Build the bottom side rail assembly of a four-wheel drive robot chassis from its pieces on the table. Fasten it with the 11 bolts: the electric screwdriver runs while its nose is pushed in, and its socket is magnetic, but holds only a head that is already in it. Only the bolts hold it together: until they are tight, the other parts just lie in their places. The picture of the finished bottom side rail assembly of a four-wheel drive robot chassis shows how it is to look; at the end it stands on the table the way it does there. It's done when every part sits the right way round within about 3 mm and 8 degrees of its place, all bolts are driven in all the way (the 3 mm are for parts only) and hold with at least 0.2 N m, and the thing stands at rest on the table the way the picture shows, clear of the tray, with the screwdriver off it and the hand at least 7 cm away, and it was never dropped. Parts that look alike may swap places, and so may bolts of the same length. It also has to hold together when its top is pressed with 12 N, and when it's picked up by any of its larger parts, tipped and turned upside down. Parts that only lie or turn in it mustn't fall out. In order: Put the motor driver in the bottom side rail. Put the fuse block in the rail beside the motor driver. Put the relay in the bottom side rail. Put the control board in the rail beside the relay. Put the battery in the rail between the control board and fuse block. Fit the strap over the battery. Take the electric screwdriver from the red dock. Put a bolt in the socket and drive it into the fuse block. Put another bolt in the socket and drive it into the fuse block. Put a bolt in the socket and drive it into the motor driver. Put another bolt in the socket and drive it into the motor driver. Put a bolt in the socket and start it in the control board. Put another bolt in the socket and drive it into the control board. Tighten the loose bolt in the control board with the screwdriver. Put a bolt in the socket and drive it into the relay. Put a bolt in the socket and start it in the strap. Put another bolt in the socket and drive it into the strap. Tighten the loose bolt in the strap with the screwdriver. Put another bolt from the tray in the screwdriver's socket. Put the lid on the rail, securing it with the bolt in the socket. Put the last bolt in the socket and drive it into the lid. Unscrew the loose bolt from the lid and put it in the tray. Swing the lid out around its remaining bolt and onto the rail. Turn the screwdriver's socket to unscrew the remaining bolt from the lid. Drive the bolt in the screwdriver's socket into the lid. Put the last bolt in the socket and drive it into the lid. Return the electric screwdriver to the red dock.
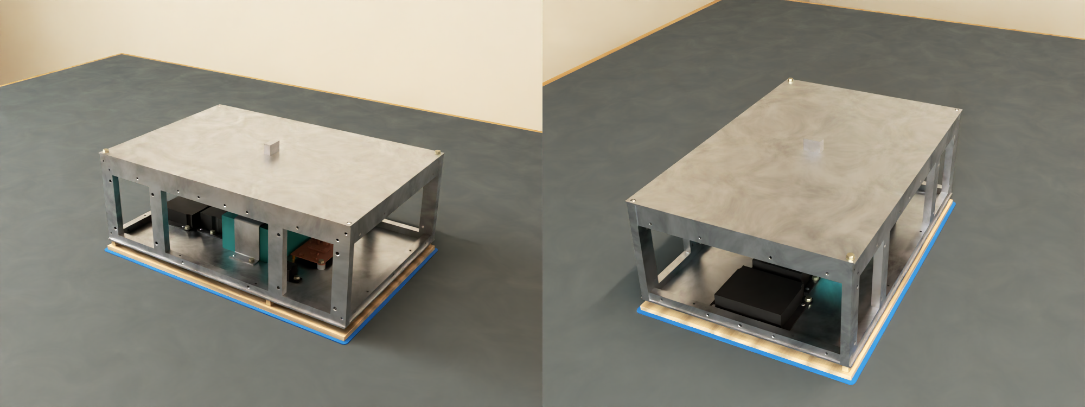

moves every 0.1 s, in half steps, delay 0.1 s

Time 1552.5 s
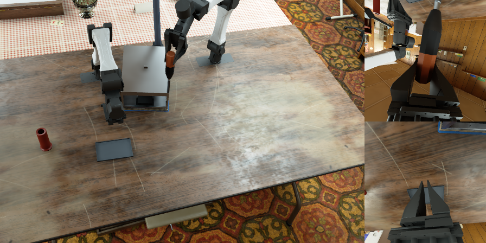C551 R452808498497600499596503528011 L511753528467532411594499465034

hold
hold
hold
hold
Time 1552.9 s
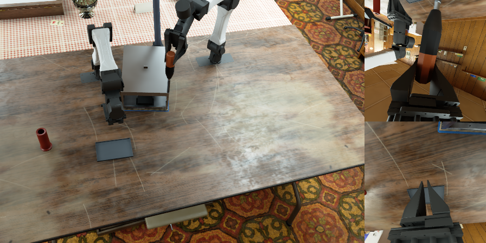C551 R452808498497600499596503528011 L511753528467532411594499465034

hold
hold
hold
hold
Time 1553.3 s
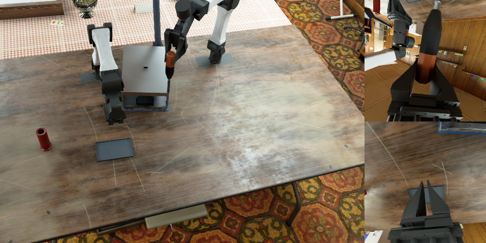C551 R452808498497600499596503528011 L511753528467532411594499465034

hold
hold
hold
hold
